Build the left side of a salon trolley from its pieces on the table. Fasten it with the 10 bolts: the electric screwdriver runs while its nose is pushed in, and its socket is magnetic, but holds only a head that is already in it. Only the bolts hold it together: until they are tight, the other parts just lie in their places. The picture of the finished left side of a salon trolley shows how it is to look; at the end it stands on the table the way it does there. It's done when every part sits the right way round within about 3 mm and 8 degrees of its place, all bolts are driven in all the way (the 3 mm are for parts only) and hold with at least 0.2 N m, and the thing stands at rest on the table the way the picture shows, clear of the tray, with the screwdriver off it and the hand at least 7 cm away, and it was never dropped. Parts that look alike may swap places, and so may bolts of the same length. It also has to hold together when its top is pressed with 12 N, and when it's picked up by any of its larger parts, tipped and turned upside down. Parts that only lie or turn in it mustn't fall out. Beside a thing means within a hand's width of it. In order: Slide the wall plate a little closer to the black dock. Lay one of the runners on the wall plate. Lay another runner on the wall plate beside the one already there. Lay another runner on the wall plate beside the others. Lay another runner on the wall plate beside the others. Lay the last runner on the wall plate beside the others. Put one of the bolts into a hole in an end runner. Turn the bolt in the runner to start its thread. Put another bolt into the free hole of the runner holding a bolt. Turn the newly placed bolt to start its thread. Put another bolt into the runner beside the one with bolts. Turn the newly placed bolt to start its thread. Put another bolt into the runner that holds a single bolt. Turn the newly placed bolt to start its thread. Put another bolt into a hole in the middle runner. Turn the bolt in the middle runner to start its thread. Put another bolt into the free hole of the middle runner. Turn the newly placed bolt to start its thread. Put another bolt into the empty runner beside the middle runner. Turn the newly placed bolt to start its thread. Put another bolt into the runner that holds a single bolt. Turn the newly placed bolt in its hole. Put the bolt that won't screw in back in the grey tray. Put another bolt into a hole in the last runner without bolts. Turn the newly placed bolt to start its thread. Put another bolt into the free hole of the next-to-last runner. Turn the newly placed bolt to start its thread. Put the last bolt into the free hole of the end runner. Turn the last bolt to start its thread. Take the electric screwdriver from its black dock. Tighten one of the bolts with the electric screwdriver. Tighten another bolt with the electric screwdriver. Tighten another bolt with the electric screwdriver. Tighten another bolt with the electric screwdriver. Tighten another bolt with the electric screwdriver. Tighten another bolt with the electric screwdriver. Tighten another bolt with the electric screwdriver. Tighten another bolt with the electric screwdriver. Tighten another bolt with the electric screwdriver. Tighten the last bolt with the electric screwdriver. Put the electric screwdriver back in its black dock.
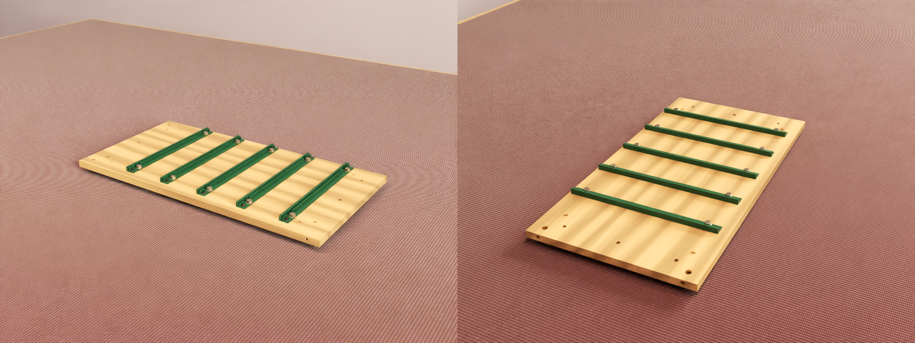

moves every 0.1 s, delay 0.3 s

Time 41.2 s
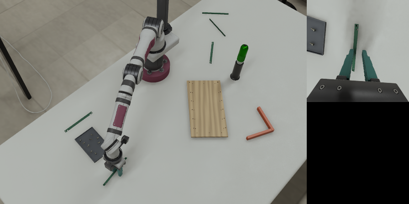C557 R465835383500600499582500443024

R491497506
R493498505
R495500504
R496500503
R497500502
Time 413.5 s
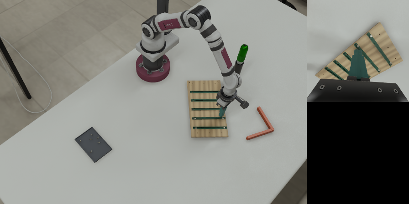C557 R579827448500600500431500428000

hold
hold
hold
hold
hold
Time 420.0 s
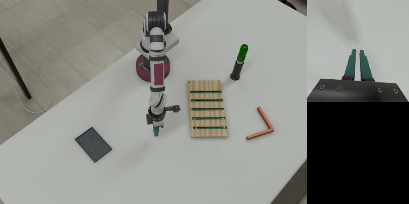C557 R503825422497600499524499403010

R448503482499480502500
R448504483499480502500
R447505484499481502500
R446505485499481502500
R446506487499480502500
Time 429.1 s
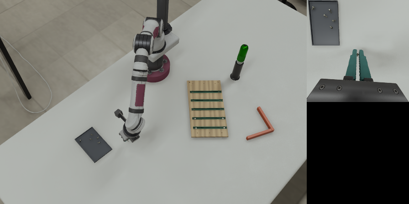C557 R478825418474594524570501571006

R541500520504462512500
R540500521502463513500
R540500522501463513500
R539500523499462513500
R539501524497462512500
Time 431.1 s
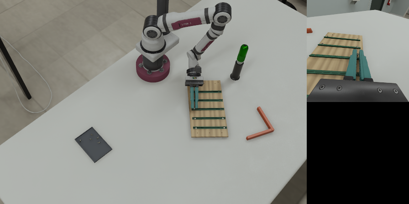C557 R550827456501537407400500499006

R500500500
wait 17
R500501500
R501502501499500500500
R501502501
R500502500
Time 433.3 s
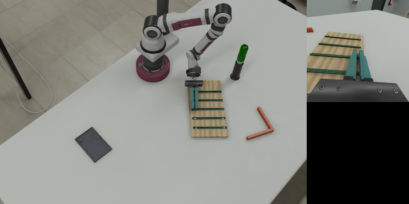C557 R550827456501537407400499498006

R500502500
R500502500
hold
hold
hold
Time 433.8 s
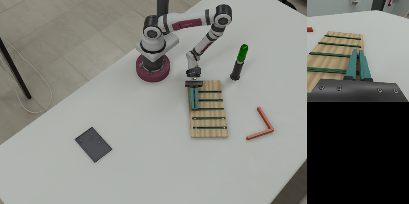C557 R550828457501536407400499498006

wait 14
R500501500
R500502500
R500503500
hold
R500501500
hold
R501501500
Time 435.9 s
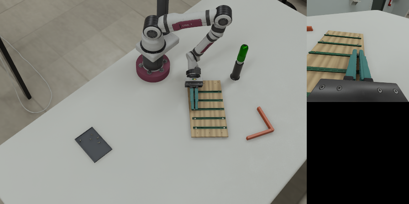C557 R550829457501536407400499498006

R500501501
hold
R499501500
hold
hold
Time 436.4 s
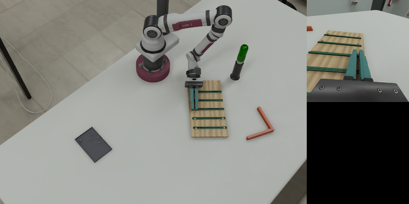C557 R550829457501536407400499499006

R500501500
hold
hold
hold
hold
hold
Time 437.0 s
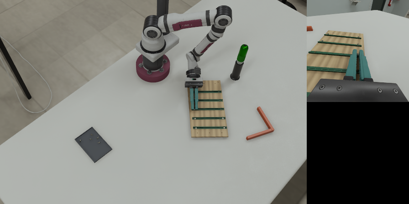C557 R550829457501536407400499499006

hold
hold
hold
hold
hold
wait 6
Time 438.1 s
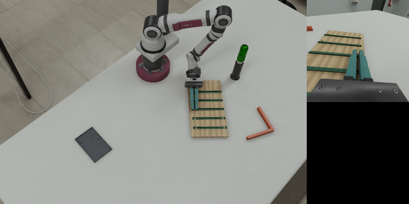C557 R550829457501536407400499498006

hold
hold
hold
hold
hold
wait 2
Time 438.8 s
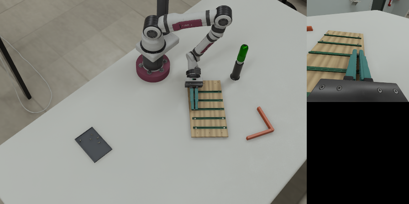C557 R550829457501536407400499499006

hold
hold
R500501500501500500514
R500501500501500500507
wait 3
R500499500
R500497500
R500493500500500501500
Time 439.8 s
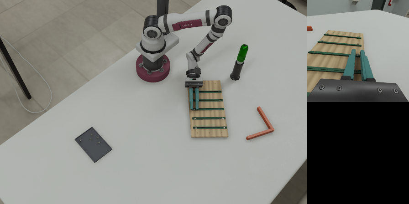C557 R550829457501537407400499499013

R500490500499501503500
R500492501500503510500
R499495501502506516500
R499497501507510521500
R499499502514514523500
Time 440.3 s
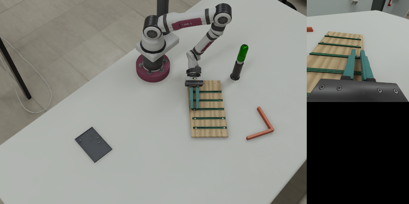C557 R550826457499536407400496499013

R500500503523517520500
R500501503530517514500
R499501503535514508500
R499500503538510502487
R499500503538504496500
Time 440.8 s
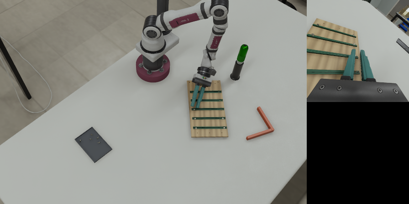C557 R550826458465553423410460514013

R500501503537500490500
R499501503533496486500
R500501503528493483500
R500502504521490481500
R500502503516488481500
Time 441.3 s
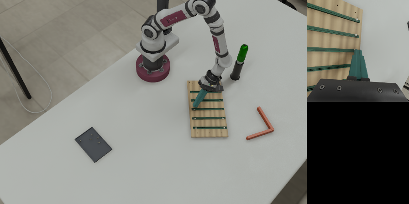C557 R550826459461587469409458497000

R499502502510488484500
R499502502505490488500
R500501502502494493500
R500501501501497496500
hold
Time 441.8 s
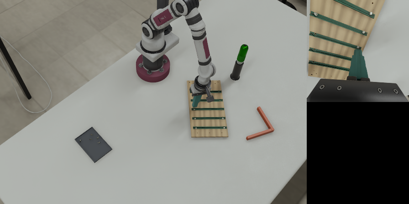C557 R549827460495600499405495469000

hold
hold
hold
hold
hold
hold
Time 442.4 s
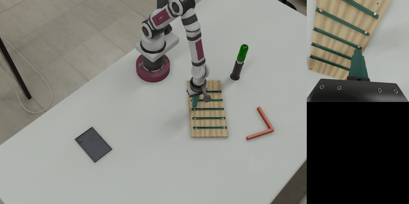C557 R549827460501600500406500465000

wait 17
R499503498
R499505496
R500505495
R502505495
R502504496
R501504497
R500503499
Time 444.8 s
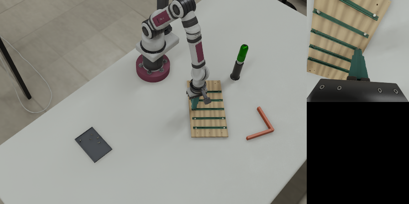C557 R549829458500600500406501465000

R500502500
R500502500
R500502500500503500500
R500502500500514500500
R500502500500527500500
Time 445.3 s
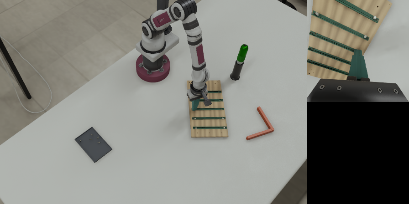C557 R550831457501600500406501465000

R500502500500542500500
R500502500500553501500
R500502500500558501500
R500502500500558500500
R500502500499558500500
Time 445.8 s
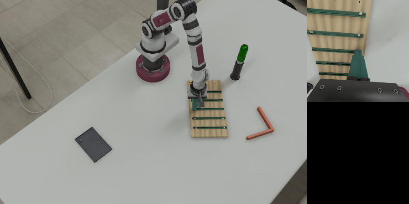C557 R550831457501600500402501521000

R500502500500558500500
R500502500500559500500
R500502500500558500500
R500502501500558501500
R500502501500558500500
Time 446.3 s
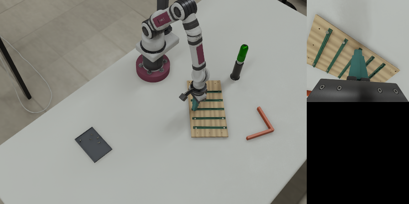C557 R549831457501600499469501595000

R500502500500559500500
R500502500501559500500
R500502500501558500500
R500502500500558500500
R499502500500558500500
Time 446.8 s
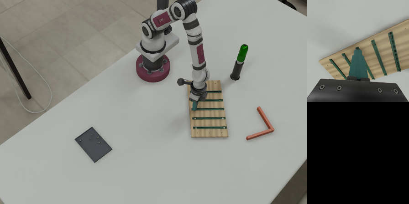C557 R549831458500600499567500574000

R499502500500558500500
R500502501500558500500
R500502501500559500500
R500502500500559500500
R500502500500558500500
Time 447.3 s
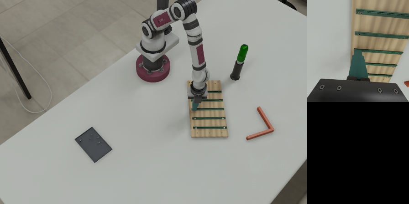C557 R550831458500600499598500479000

R500502500500558500500
R500502501500558500500
R500502501500558500500
R500502500500558500500
R500502500500559500500
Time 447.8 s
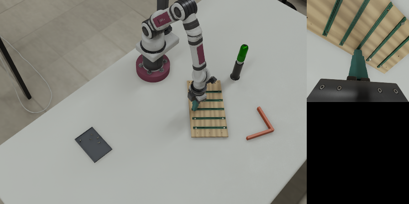C557 R550831458500600499531500405000

R500502500500556500500
R500502500499546500500
R500502500499534500500
R500500500500518500500
R500499500500500500500
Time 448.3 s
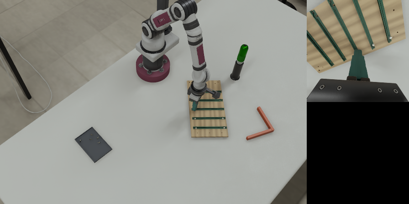C557 R550831458500600500438500421000

R500499500500476500500
R500499500500456500500
R500499500500446500500
R500499501500443500500
R500500501500443500500
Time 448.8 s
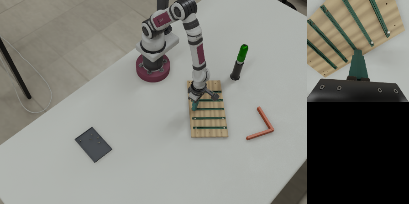C557 R550830458500600500453499412000

R500500500500442500500
R500500500501442500500
R500500500501442500500
R500501500500442500500
R500501500500450500500
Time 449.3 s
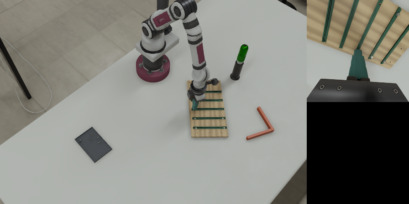C557 R550830458500600499552499415000

R500502500500470500500
R500502500500496500500
R500502500500524500500
R500502500500544500500
R500502500500554500500
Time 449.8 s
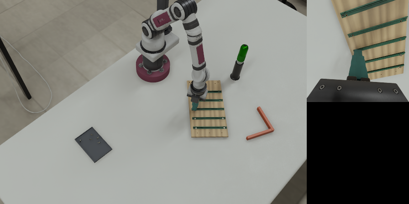C557 R550831458500600499593499464000

R500502500500558500500
R500502500500559500500
R500502500500559500500
R500502500500559500500
R500502500500559500500
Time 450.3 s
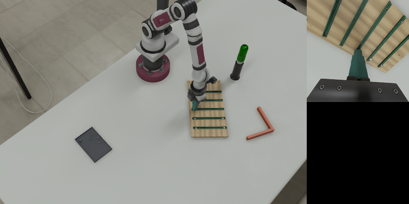C557 R550831458500600499538499407000

R500502500500559500500
R500501500500552500500
R500500500500531500500
R499498501
R498495502
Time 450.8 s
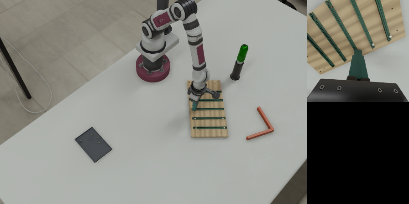C557 R550831458500600500433500425000

R496493504
R495493505
R495495505
R497497503
hold
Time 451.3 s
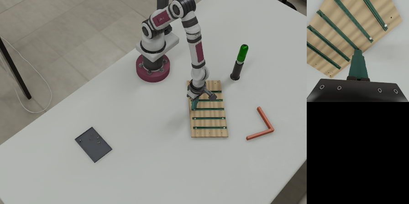C557 R549828459500600500426500432000

hold
hold
hold
hold
hold
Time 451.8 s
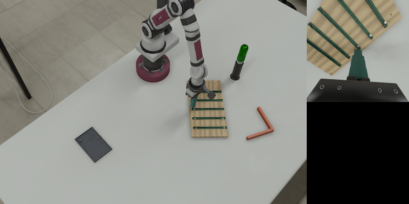C557 R548827460500600500426500432000

hold
hold
hold
hold
hold
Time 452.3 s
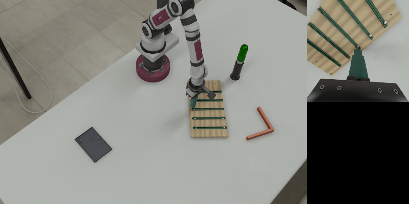C557 R548827460500600500426500432000

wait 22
R499500500
R498500499500498500500
R494499498500494500500
R487498495500488500500
R478497492500480500500
R470497489500473501500
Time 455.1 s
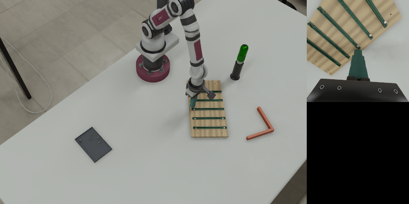C557 R547827459500600500428500431000

R466497487500469501500
R464497485500467501500
R463497485500466502500
R463497485500465502500
R463498484499465502514
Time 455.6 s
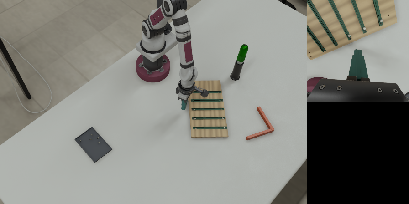C557 R534826455500600500464500407000

R463499483499465502510
R463499483499465502500
R464499484500466502500
R463500484500465502500
R463500484499465502500
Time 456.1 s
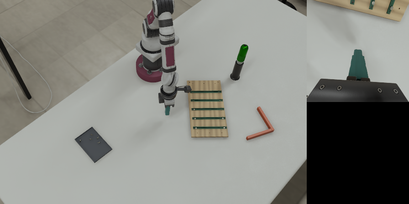C557 R515825447499600499525499403010

R463500485499466502500
R462500485499466502500
R462500485499465502500
R462500486499465502500
R462500487499465501500
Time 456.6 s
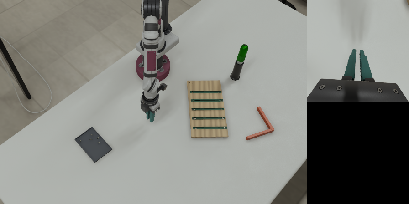C557 R495825439499600497577499436010

R462501488499466501500
R461502489499465501500
R461504489498465501500
R461505489498466501500
R461505491499466501500
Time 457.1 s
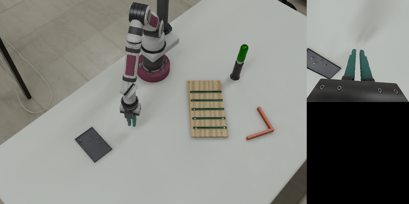C557 R475825433501600495600499494010

R460505492499465501500
R459506492499465501500
R460506493499466501500
R461506495499467501500
R466506496499471501500
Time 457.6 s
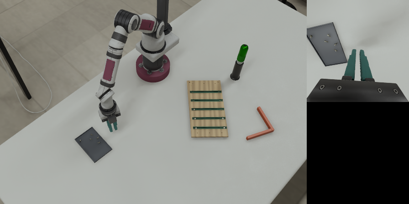C557 R454827428504600495584499554010

R472505497499476501500
R480503498499483501500
R489502499499490501500
R495501500
R498500500500499500500
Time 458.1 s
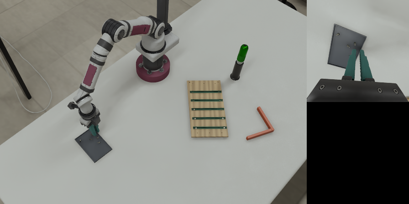C557 R438830426506600496550500587010

hold
hold
hold
hold
hold
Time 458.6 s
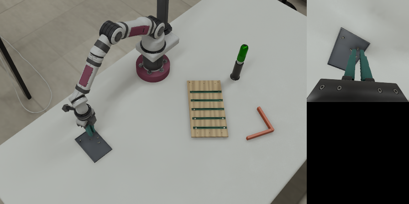C557 R435830425506600497541501591010

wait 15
R498502501500499500500
R495505502500498500500
R493506503500498500500
R492506503500498500500
R494505501500498501500
R498505500
R500505500
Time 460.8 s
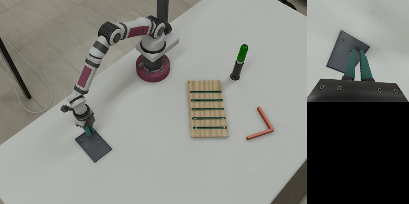C557 R432833427507600497539500592010

R501504501
R500502500
hold
hold
R500500500500500500490
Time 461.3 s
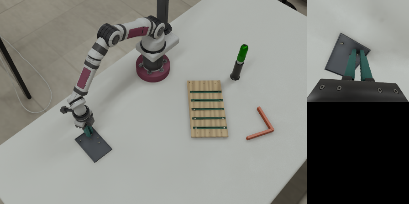C557 R432835427506600497538501592010

hold
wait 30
R500499500
R501497500
R503493500500499500500
R507485501501497501500
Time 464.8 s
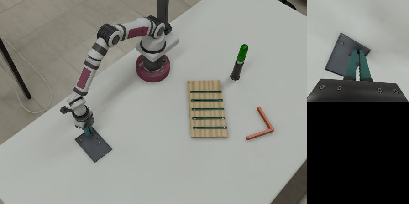C557 R432835427506600497538501592006

R515479501501494503500
R528479502502490506500
R538484503503486508500
R546491505503483509500
R550497506503481510500
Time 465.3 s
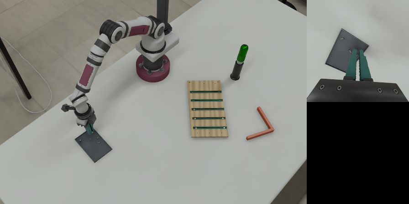C557 R436828427502600498532502595006

R552500508502480510500
R552500509501481510500
R552500510500481511500
R551501510499481511500
R551501512498480510500
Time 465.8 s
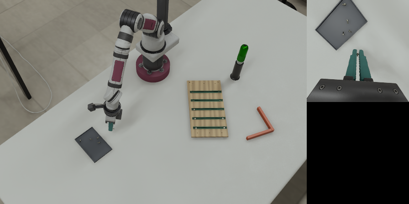C557 R461824429484599499500501600006

R551501514498480509500
R551501514497481509500
R551502515496481510500
R550502515495480509500
R549502515495480509500
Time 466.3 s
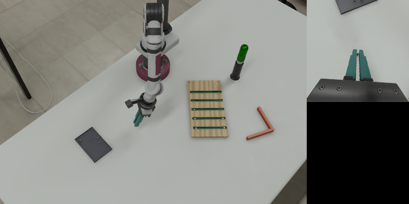C557 R488824435466593487466501594006

R549502514495481508500
R550501513494481508500
R551501512493480507500
R552501511492480507500
R552500510491480506500
